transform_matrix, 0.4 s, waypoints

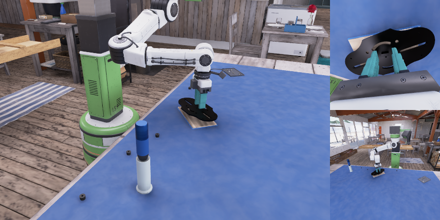R 606 -214 61, -1 -1 -100, 66 -75 0, 34. Base. Camera 899 -1212 557, -37 81 -46, 91 42 0
matrix: 0.751 0.660 -0.005 0.606 0.660 -0.751 -0.009 -0.214 -0.010 0.003 -1.000 0.061; gripper: 0.034
base: 0.000 0.000 0.000

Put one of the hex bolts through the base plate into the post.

matrix: 0.587 0.807 -0.057 0.605 0.803 -0.590 -0.089 -0.137 -0.106 0.007 -0.994 0.105; gripper: 0.015
